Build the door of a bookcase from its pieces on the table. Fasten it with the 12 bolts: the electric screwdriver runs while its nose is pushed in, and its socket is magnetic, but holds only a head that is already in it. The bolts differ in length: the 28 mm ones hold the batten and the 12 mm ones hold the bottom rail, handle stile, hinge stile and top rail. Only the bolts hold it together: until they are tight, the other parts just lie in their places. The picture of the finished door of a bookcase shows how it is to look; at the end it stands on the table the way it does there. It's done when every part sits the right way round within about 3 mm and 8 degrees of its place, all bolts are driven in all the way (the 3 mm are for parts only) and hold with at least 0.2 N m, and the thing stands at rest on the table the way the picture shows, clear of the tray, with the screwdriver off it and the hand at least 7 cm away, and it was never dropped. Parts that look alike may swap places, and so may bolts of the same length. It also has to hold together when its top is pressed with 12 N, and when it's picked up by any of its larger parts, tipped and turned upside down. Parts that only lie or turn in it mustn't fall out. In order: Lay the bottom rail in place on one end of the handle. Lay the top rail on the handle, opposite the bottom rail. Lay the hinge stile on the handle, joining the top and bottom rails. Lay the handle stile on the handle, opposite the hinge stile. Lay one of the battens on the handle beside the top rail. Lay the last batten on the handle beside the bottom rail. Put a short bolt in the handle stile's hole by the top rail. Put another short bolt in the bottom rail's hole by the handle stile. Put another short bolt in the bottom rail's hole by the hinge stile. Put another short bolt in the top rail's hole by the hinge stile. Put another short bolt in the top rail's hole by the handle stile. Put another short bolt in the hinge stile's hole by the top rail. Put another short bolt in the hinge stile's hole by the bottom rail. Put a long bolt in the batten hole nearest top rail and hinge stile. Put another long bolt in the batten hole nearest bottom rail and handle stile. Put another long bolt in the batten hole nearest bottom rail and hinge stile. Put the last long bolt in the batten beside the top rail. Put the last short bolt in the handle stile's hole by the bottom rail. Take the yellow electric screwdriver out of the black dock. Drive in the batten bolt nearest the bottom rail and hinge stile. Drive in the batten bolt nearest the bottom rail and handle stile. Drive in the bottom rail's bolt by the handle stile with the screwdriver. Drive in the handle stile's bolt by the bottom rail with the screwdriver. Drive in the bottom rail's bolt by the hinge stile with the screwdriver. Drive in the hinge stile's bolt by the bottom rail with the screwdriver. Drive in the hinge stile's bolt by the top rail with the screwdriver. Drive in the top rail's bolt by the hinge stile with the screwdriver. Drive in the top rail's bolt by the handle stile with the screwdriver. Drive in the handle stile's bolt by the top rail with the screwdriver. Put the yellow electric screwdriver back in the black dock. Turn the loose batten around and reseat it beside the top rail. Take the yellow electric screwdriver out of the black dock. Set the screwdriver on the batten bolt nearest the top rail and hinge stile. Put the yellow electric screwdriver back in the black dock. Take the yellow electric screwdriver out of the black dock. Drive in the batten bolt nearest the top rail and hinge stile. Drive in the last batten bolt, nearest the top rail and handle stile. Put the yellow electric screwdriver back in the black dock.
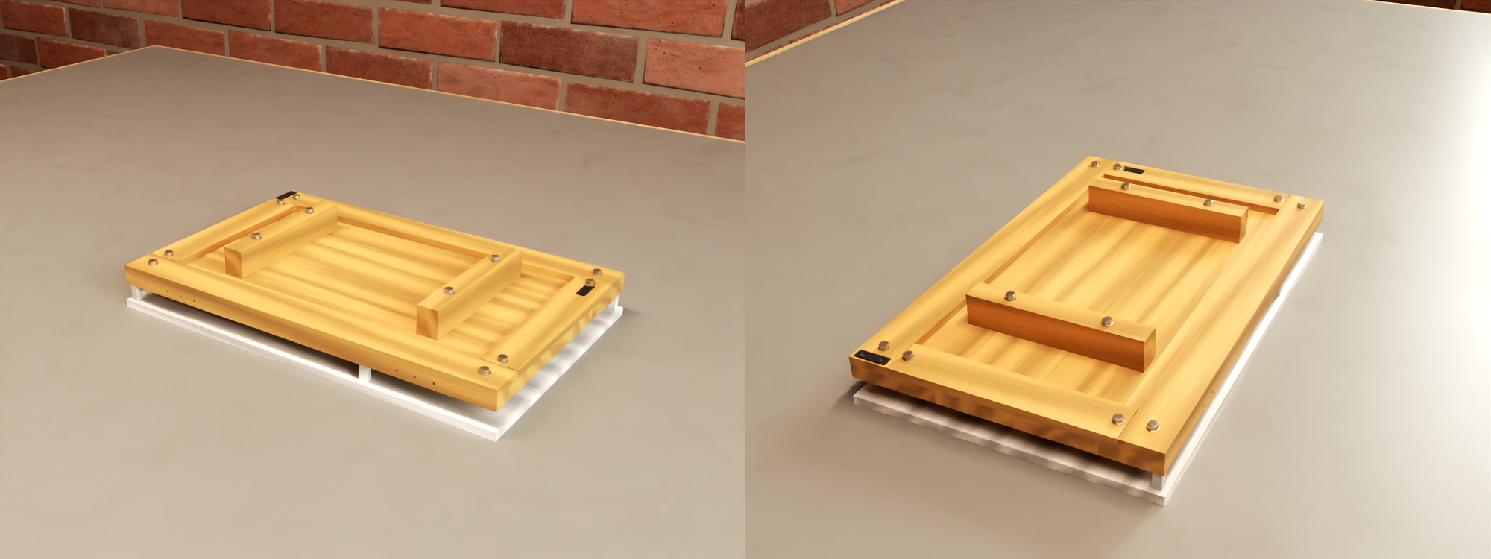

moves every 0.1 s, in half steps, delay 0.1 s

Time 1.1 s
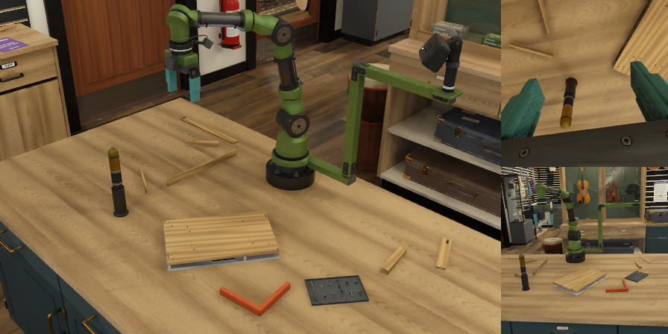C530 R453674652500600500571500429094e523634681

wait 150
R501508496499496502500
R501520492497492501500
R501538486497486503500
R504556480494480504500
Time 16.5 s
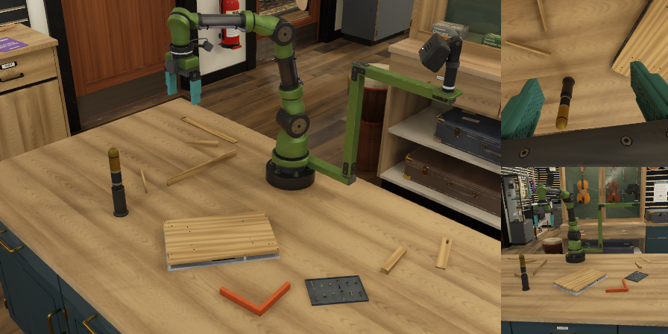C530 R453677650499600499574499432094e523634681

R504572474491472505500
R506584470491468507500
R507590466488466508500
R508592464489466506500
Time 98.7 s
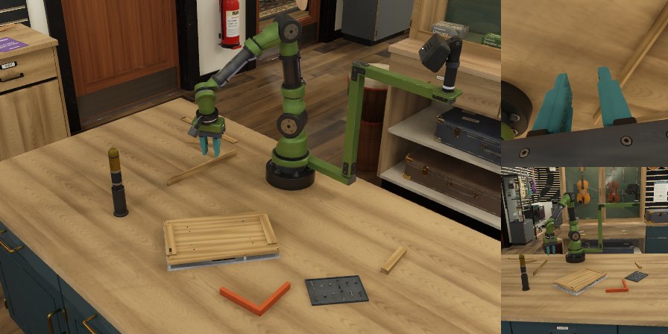C530 R469734673505599515405500530023e528633685

R477540564491536505500
R474544569491540507500
R477542568491538507500
R478540560493534506500e461510510
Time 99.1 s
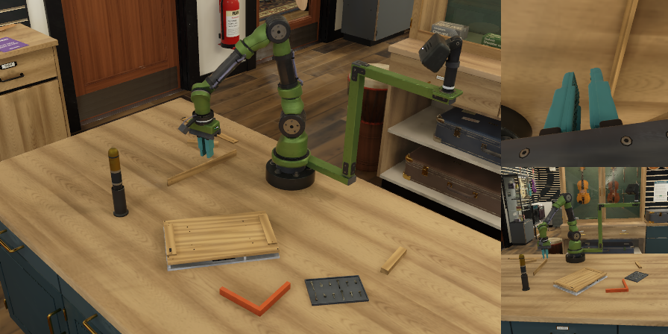C530 R465743686504600506416500555015e521635687

R480540550495528507500
R486540535496520505503
R493538523497512503500
R496532511
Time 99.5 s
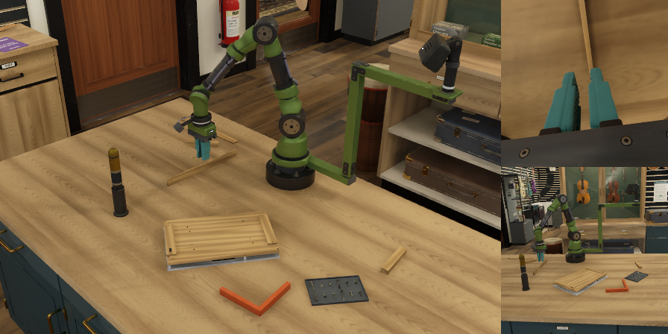C530 R461752697501600501430500571015e512637690

R499520504
R500508500500500500496
hold
hold
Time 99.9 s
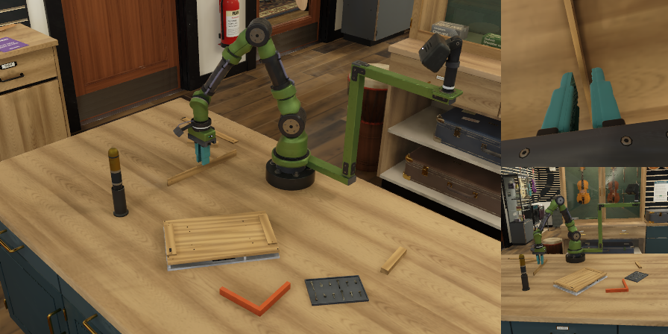C530 R460757698500600500431500572018e508638691

R500500500502500501506
hold
R500500500500500500500
hold
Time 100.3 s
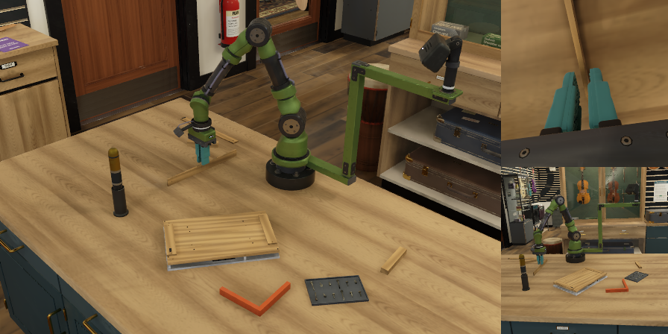C530 R460757698500600501431500572014e508638691

hold
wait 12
R500506500
R500512500
R497516501
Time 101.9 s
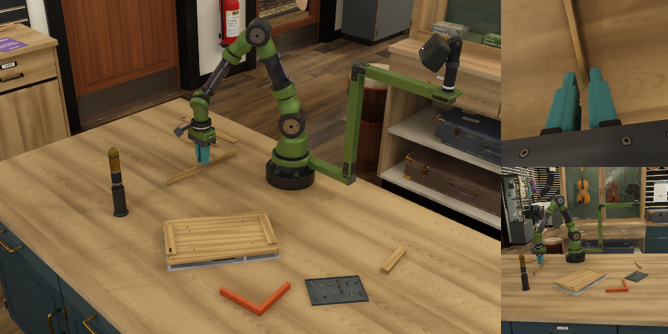C530 R460757698500600500431500572014e508639691

R497514503
R496508505
R495504507e491504494
R495504507
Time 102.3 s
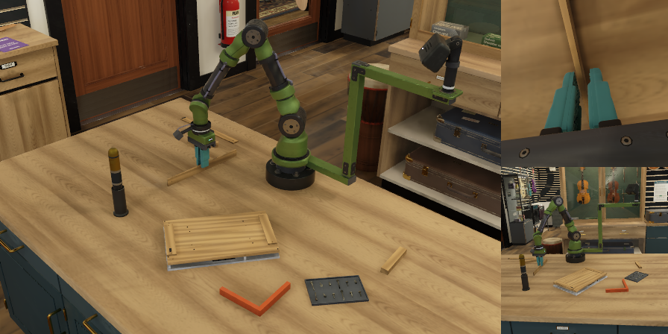C530 R460760699500600500431500572014e505640692

R497506503500500500505
R497508503
R497508503500500500510
R497508501
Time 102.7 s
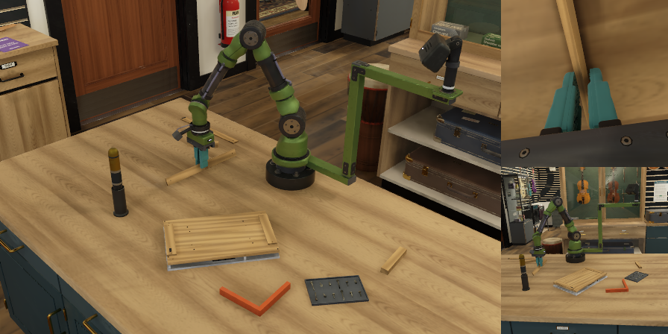C530 R459761700500600500431500573014e503641691

R497506501500500500513
R497504503
R496502505500500500508
R496502505
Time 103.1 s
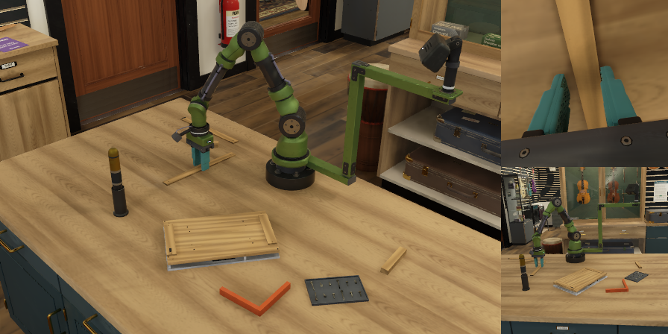C530 R458763700500600500431500573036e501641691

R496500505
hold
hold
hold
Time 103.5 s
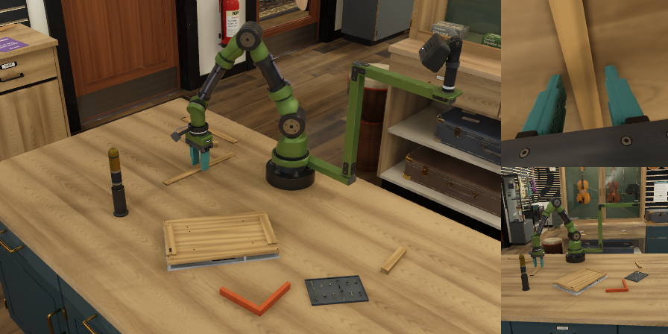C530 R457763701500600500431500573044e501642692

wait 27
R500496500
R500492500
R500488500
R496480499500502500506
R489470500500504500500
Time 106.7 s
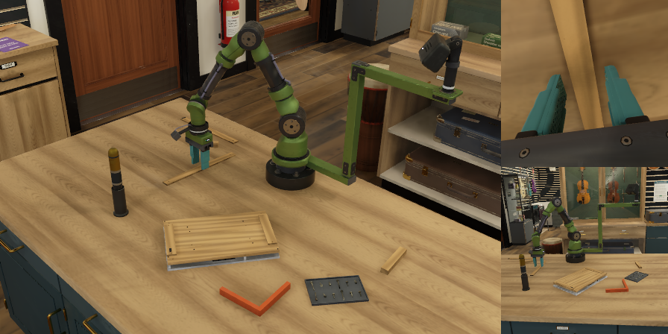C530 R457761701500600500431500573044e502641691

R480460503500510500518
R465452506500514500500
R457446506500518500533
R448440507500522500500
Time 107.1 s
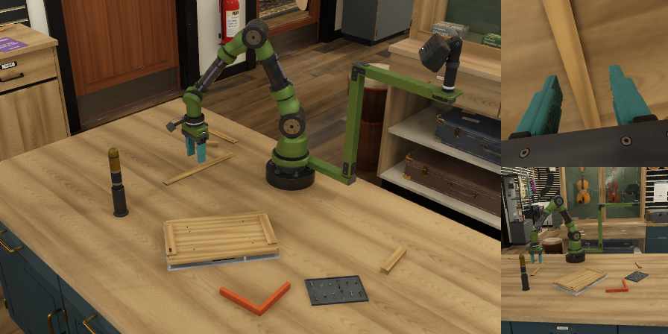C530 R453753702500600500436500577059e505639690

R441436507500526500515
R439434506500526500500
R441434507500526500505
R445438508500524500500
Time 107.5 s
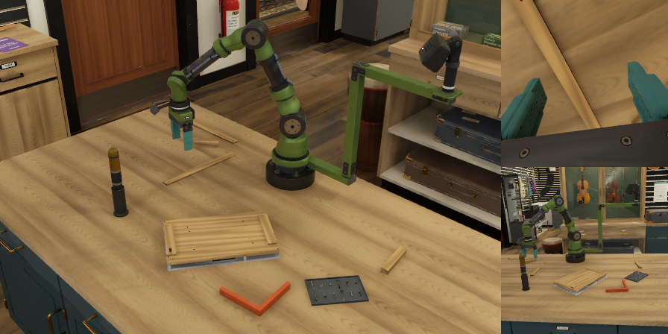C530 R441739703500600500451500587089e505640689

R450446506500522500500
R459454505500518500500
R471468503500512500500
hold
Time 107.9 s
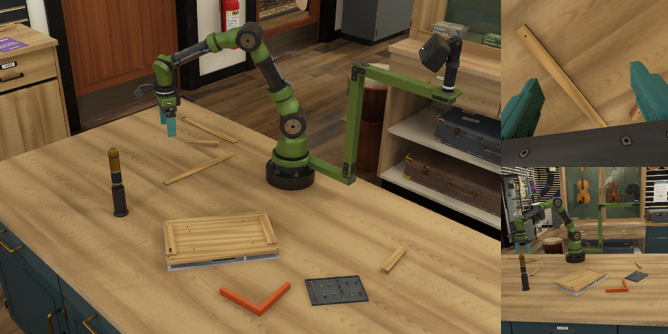C530 R430727705501600500466500594094e501641689

R497498501
R500500500
hold
hold
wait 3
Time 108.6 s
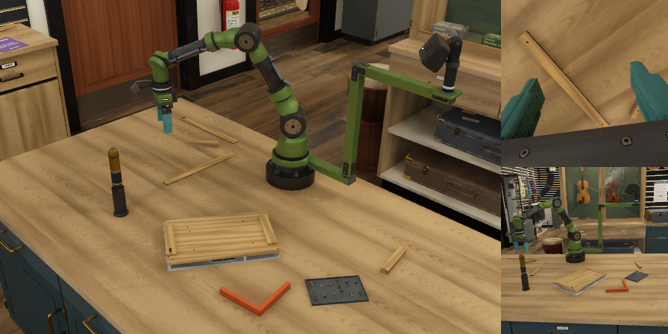C530 R429725705500600500468500595094e500642689

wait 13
R502502501500500500496
R507508499500498500500
R516516498500494500482
R527530496500488500500
R541544495500482500470
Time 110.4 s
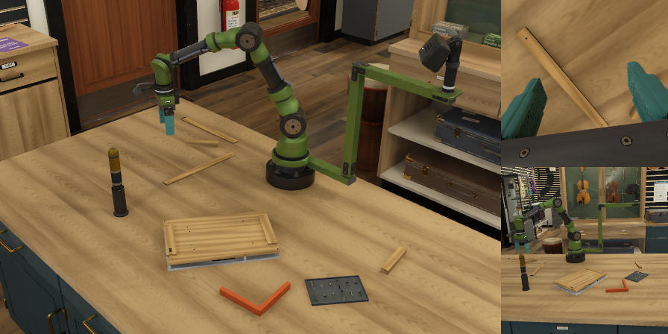C530 R431728705500600500465500594081e501641689

R552556493499476502500
R561566492500474500484
R564568491500474500500
R564566491500472500495
